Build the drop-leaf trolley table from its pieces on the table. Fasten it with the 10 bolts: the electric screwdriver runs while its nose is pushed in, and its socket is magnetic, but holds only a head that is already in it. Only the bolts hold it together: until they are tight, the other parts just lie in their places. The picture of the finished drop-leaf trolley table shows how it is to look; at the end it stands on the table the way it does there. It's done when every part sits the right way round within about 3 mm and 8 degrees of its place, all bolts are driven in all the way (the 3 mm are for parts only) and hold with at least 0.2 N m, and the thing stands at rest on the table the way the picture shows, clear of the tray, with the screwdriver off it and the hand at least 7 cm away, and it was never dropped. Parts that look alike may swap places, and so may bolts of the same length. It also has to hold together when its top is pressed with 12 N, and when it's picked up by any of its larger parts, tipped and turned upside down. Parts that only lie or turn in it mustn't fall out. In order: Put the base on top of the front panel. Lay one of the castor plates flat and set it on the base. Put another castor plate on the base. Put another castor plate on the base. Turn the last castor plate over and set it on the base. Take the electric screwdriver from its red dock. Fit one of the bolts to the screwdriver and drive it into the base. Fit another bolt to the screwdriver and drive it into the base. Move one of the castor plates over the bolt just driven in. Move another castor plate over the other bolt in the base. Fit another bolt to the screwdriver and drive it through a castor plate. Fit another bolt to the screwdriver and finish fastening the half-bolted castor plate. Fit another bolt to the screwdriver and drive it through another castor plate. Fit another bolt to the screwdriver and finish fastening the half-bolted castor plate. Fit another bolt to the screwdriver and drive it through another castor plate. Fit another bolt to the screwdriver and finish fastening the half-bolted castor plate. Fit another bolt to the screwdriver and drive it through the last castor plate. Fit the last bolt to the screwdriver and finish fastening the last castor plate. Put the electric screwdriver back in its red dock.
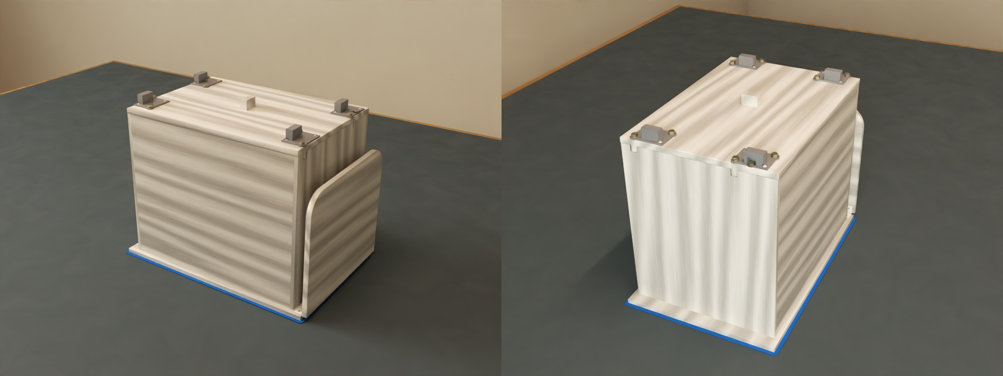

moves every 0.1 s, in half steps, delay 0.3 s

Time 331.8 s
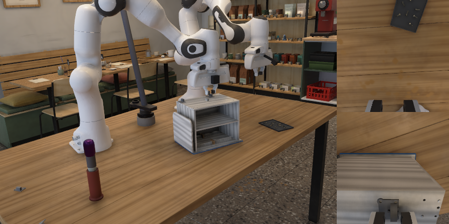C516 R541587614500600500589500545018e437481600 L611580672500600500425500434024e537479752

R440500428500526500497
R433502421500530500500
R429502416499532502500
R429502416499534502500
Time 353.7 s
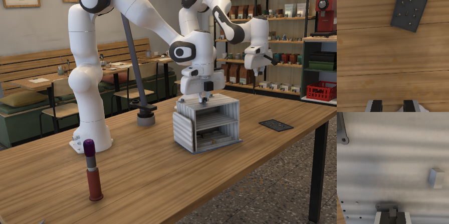C516 R530587581500600500589500545007e427478594 L611580672500600500425500434024e537479752

hold
hold
hold
hold
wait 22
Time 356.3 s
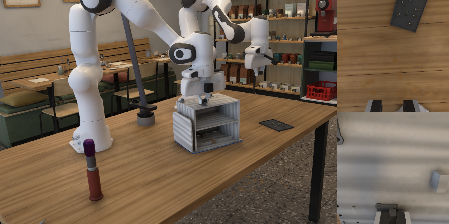C516 R530589581500600500589500545007e429478594 L611580672500600500425500434024e537479752

hold
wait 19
R500502500500500500514
R500502500500500500511
hold
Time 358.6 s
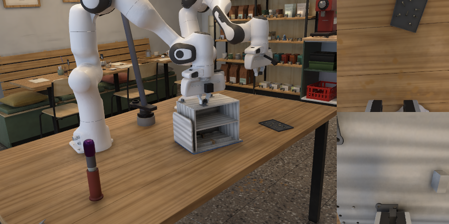C516 R530589581500600500589500545007e429478594 L611580672500600500425500434024e537479752

hold
hold
R500492500
R500480500
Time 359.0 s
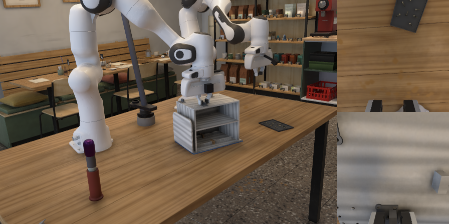C516 R530589581500600500589500545018e429478594 L611580672500600500425500434024e537479752

R499468490500506500500
R498464476501514503532
R496476451501530503500
R496498428500544504500
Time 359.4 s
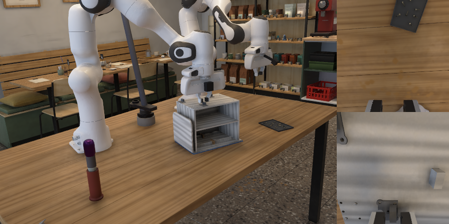C516 R530587581500600500590500544018e428478594 L611580672500600500425500434024e537479752

R495514406500556504500
R495516395499564506500
R495516390499568506500
R495518390499568506500
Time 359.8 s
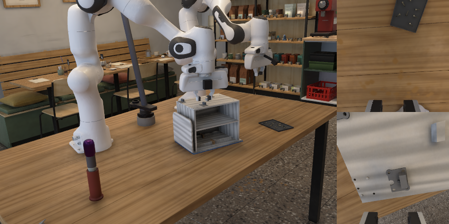C516 R530583569498600500598502520042e426477592 L611580672500600500425500434024e537479752

R493520389496568507500
R491518390494568506500
R491518393494568506500e542522480
R491518393494568506500
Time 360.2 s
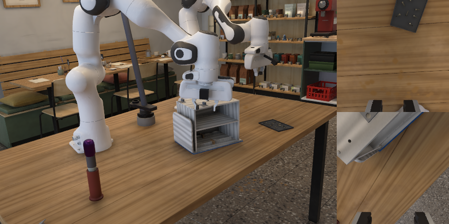C516 R528587546493600502595507470050e433480588 L611580672500600500425500434024e537479752

R492518395493568508500
R490516392491568507500
R491516390491566507500
R487518388490568508500
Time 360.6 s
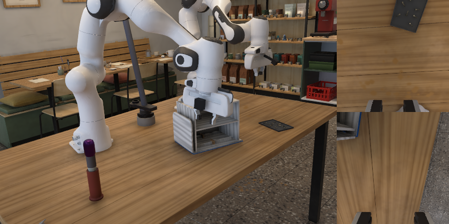C516 R526591523489599503567509427050e442485583 L611580672500600500425500434024e537479752

R483518388490572508500
R477516389488574509500
R468520393485578510500
R458528401485580510500e534550466
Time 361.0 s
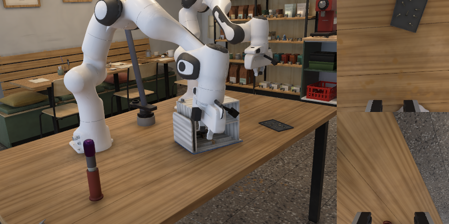C516 R524594499485599504521507403050e452493575 L611580672500600500425500434024e537479752

R445528407483582509500
R434524415482584510500
R424522425479584511500
R413528435479584511500
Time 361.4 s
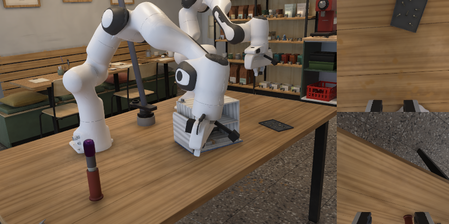C516 R516599477480598505463497407050e460504567 L611580672500600500425500434024e537479752

R404526443479582511500
R397522453479578511500e506516490
R393516465479574511500
R389516476479572511500
